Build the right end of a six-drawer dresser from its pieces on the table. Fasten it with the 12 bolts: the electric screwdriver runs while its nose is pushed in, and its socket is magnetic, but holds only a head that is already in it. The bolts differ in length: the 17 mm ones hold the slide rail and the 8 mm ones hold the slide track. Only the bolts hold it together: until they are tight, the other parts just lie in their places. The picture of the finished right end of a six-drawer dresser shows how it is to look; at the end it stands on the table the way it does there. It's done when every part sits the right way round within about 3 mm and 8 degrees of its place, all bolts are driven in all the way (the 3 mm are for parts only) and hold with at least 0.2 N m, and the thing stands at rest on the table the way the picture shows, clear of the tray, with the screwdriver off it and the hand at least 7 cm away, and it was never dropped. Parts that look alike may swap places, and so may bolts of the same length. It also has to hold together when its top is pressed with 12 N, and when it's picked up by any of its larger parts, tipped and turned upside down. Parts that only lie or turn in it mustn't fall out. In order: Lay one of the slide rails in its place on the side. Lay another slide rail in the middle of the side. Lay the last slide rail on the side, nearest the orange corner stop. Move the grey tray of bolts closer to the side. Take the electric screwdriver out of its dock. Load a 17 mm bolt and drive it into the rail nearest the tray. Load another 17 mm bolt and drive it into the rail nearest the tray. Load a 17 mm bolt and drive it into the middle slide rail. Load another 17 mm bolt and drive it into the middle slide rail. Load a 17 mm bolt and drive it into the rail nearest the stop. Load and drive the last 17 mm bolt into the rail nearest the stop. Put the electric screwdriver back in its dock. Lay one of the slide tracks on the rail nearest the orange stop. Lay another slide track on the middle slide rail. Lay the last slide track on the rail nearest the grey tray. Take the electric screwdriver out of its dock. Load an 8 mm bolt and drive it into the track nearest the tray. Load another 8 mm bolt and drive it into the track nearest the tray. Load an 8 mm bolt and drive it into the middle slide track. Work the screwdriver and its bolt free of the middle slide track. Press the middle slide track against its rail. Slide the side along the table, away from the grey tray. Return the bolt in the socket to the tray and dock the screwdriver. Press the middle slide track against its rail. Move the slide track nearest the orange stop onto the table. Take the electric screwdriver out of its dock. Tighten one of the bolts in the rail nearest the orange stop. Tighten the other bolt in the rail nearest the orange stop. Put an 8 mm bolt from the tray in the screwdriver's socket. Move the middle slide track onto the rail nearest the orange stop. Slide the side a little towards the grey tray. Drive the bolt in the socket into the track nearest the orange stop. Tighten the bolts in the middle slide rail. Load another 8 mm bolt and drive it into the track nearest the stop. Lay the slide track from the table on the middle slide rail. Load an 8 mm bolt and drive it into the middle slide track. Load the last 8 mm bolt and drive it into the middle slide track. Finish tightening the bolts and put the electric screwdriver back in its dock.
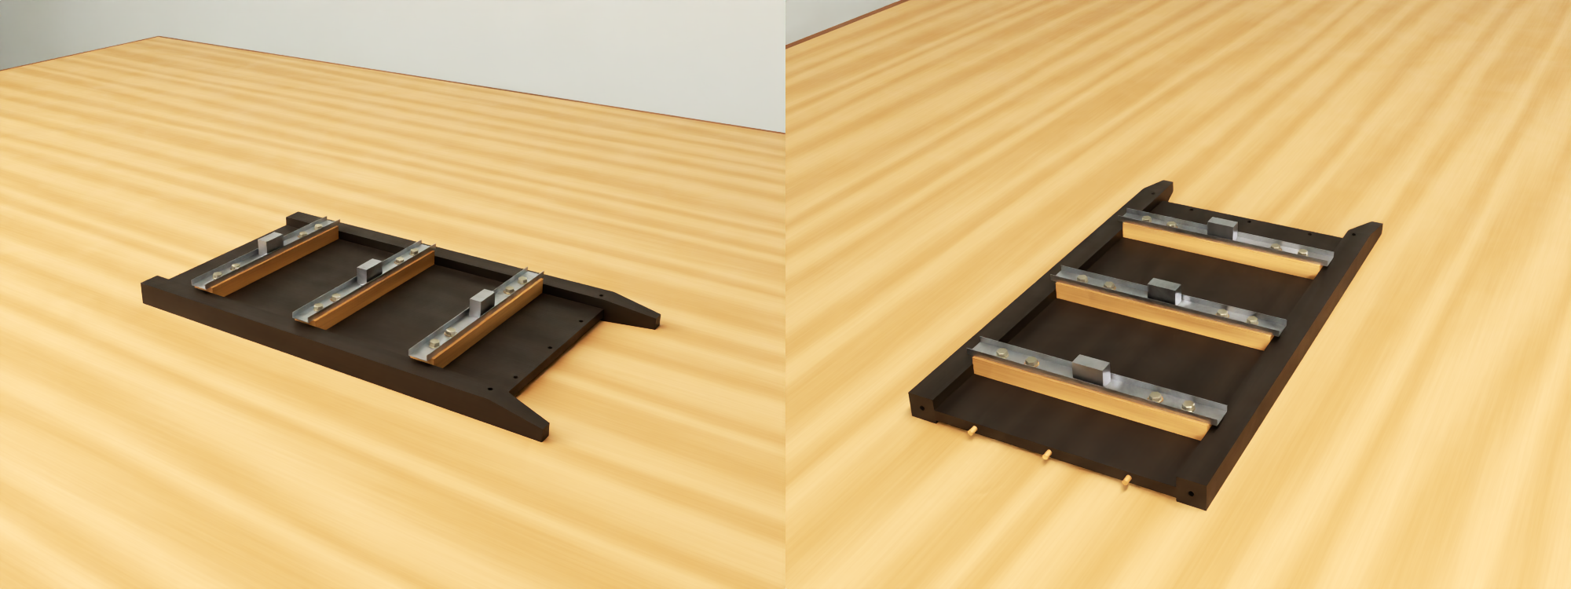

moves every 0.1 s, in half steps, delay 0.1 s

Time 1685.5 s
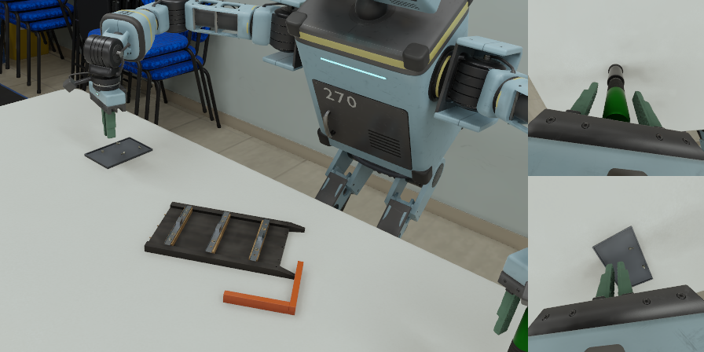C530 R411659565500600500440500580008e442596635 L596639385498600499448500585062e642589448

L500422503
L501408507e488460501
Re500496500 L499402511
L492418529e501468504
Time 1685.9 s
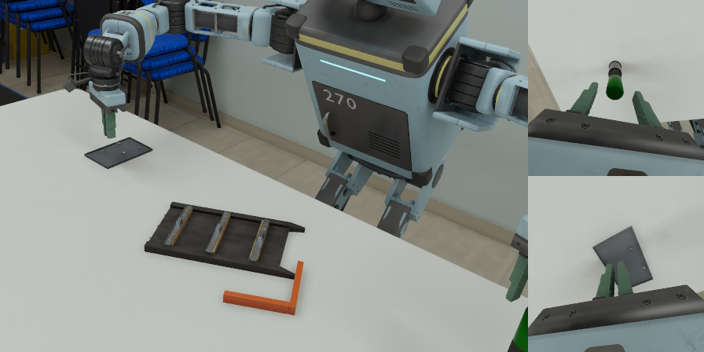C530 R411660565500600500440500580008e442597635 L596622386498600499448500585062e641583449

L480450559
L479490583
L475494591
L477498584502500499500
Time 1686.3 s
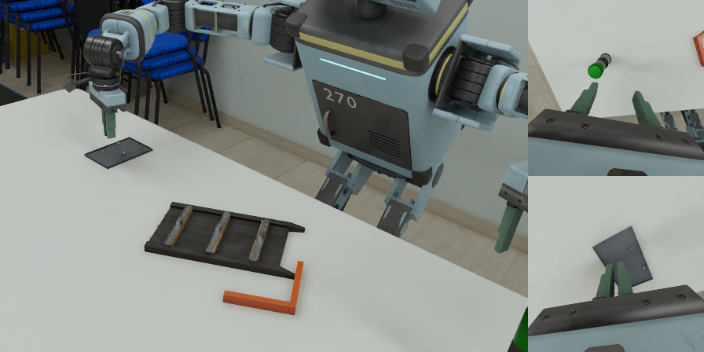C530 R411659564500600500440500580008e442596635 L592612400498600498448500585062e646580451

L479500567
L485500542
L492502519
hold
